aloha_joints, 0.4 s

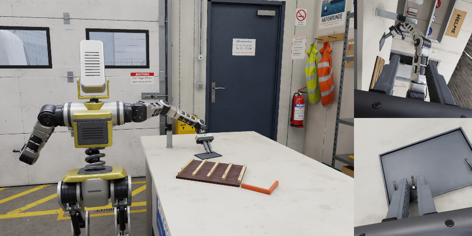R joints 90 31 124 56 21 69 108, 203 -674 779, -70 -14 -70, -19 98 0, 13. L joints 21 29 -10 110 -65 72 35, 399 73 971, 0 -100 0, 0 0 100, 40. Torso joints 311. Base. Camera -1454 -124 1301, 96 -20 -17, -20 -98 0
[0.373, 0.509, -0.181, 1.927, -1.136, 1.250, 0.612, 0.36, 1.563, 0.548, 2.159, 0.974, 0.359, 1.200, 1.884, 0.12, 0.311, 0.000, 0.000, 0.000]

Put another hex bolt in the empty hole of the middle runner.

[0.374, 0.510, -0.181, 1.928, -1.135, 1.250, 0.614, 0.36, 1.576, 0.542, 2.150, 0.987, 0.358, 1.200, 1.878, 0.00, 0.311, 0.000, 0.000, 0.000]
